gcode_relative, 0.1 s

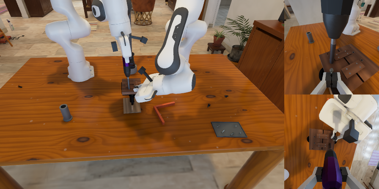R 413 -16 316, 13 14 -98, 98 14 15, 33. L 447 30 164, -38 -84 -38, -91 42 -1, 2. Camera 1118 3 669, -78 6 -63, 7 100 1

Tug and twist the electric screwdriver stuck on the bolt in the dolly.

T1 G91 G1 X0.2 Y0.3 Z0.3 A0.0 B0.0 C0.0 S23.6
T2 G91 G1 X0.0 Y0.0 Z0.0 A0.0 B0.0 C0.0 S0.0
